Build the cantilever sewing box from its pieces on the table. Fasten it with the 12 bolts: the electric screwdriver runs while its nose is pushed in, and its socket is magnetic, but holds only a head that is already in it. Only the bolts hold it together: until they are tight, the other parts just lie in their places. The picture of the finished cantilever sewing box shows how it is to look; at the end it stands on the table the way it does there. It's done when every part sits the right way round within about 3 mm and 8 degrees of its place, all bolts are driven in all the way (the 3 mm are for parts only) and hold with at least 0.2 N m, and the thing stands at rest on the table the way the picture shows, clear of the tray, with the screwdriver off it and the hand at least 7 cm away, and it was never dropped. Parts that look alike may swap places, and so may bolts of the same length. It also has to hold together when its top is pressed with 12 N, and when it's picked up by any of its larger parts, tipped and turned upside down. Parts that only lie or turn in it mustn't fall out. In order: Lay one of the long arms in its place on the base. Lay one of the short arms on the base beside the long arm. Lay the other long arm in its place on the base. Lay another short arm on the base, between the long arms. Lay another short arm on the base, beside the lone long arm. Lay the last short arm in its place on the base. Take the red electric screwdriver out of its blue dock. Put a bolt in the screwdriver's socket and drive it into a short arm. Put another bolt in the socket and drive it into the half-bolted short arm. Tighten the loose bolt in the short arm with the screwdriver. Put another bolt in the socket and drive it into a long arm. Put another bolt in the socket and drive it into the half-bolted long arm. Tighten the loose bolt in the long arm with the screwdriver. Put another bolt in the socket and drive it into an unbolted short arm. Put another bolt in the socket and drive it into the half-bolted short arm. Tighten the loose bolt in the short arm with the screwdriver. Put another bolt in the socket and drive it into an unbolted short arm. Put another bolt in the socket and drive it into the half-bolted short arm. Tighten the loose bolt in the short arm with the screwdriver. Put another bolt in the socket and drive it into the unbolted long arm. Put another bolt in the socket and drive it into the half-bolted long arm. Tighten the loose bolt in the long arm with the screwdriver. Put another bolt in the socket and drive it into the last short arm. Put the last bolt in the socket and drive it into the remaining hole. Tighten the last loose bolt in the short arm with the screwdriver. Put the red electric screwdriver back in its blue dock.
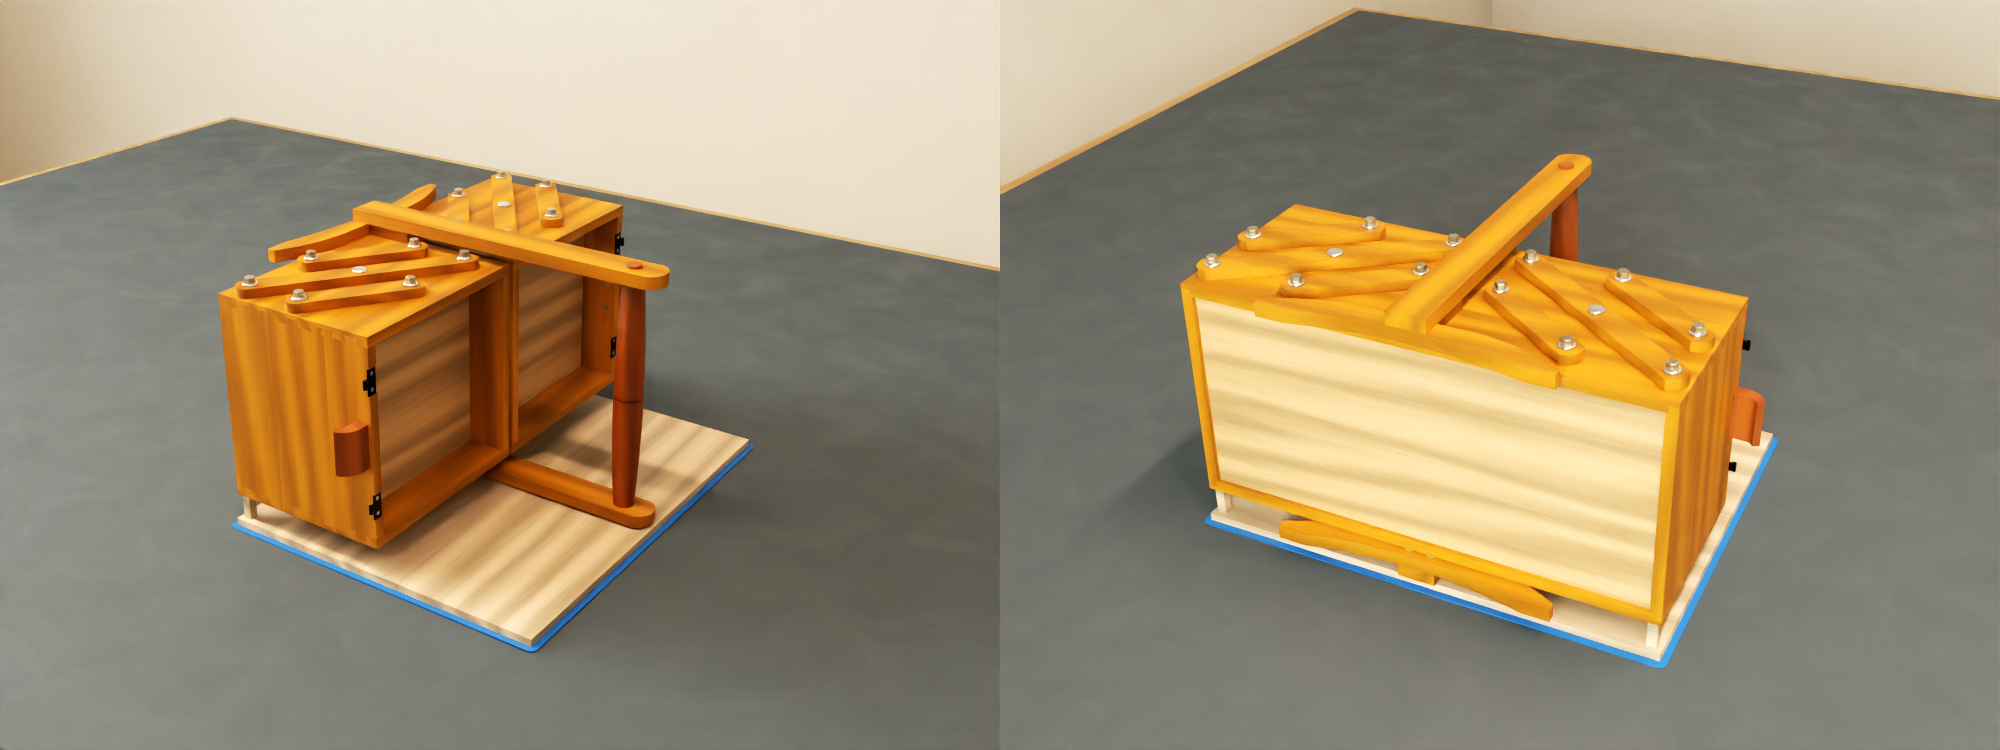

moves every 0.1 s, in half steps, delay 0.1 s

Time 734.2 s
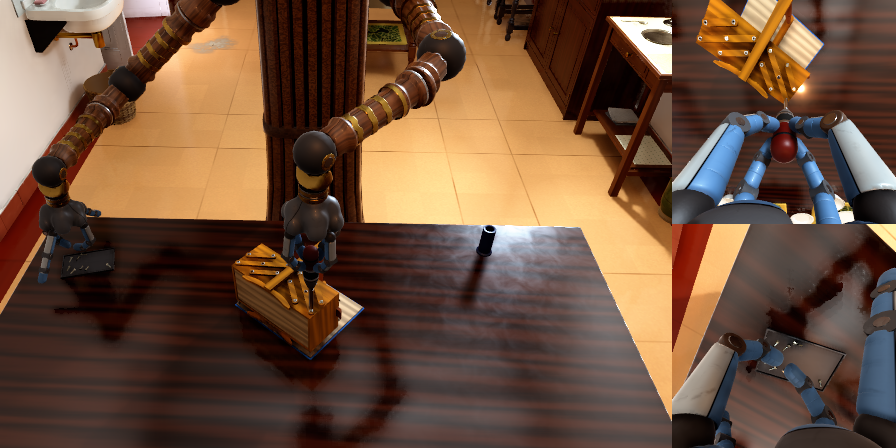C542 R309793552492600501597508478010t500485663i644500659m500515663r354500658e342712652 L488721470496600500576503565028t500523678i522500677m501476678r476500678e560637548

Re497508492 Lt501471481
Lt501471481e486496498
Re497508492 Lt501471481
Lt501471481e486498498
Re497508492 Lt501471481
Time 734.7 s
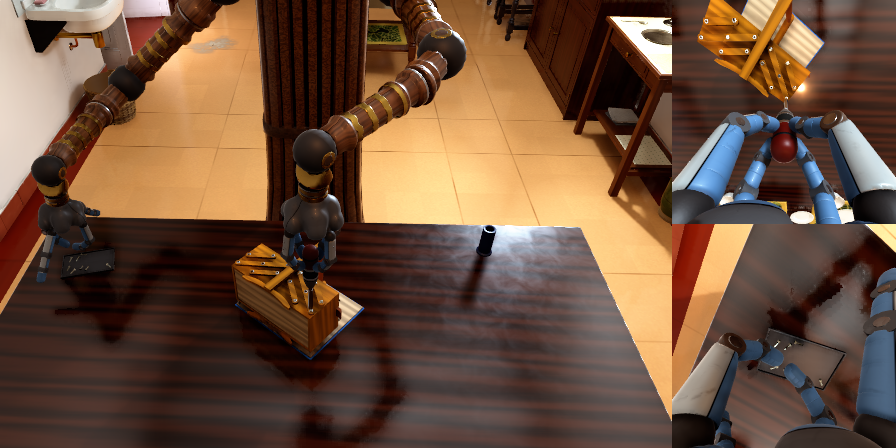C542 R309794552492600501597508478010t500485663i644500659m500515663r354500658e342711652 L488722470496600500576503565028t500523678i522500677m501476678r476500678e560637548

Lt501471481e486498498
Re497508492 Lt501471481
Lt501471481e486496498
Re497508492 Lt501471481
Lt501471481e486498498
